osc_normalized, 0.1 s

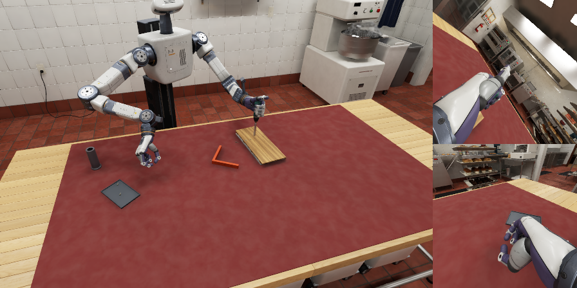R 562 -504 68, 59 6 -80, 13 -99 2, 2, tips 17 35 107, 18 60 108, 6 43 74, -10 40 66, -21 39 59. L 741 -24 224, 53 -85 3, -84 -53 -5, 0, tips 66 -95 79, 22 -45 77, 5 -42 76, -11 -40 75, -29 -46 77. Base. Camera 1376 -936 833, -57 57 -59, 71 70 0

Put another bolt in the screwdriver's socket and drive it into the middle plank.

[-0.012, -0.093, -0.001, 0.008, 0.049, -0.095, 0.96, 0.000, 0.000, 0.000, 0.000, 0.000, 0.000, 0.000, 0.000, 0.000, 0.000, 0.000, 0.000, 0.000, 0.000, 0.000, 0.000, 0.000, 0.000, 0.000, 0.000, 0.000, 1.00, 0.000, 0.000, 0.000, 0.000, 0.000, 0.000, 0.000, 0.000, 0.000, 0.000, 0.000, 0.000, 0.000, 0.000, 0.000, 0.000, 0.000, 0.000]
